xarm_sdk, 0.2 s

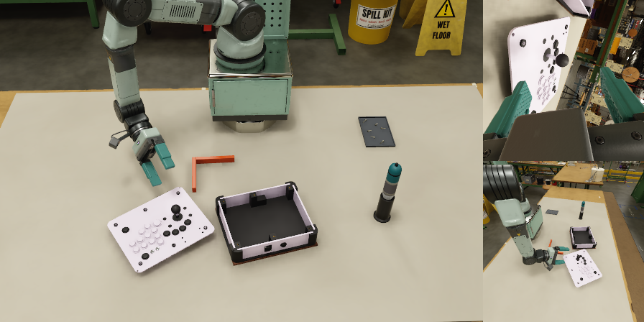R 379 -256 109, 79 45 -41, 18 47 86, 89. Camera 1419 -57 1168, -71 2 -70, 2 100 0
arm.set_servo_cartesian([378.8, -255.9, 108.9, 115.3, 17.3, 127.5])
arm.set_gripper_position(801)

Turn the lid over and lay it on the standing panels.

arm.set_servo_cartesian([391.7, -248.3, 116.9, 130.5, 28.1, 138.9])
arm.set_gripper_position(547)
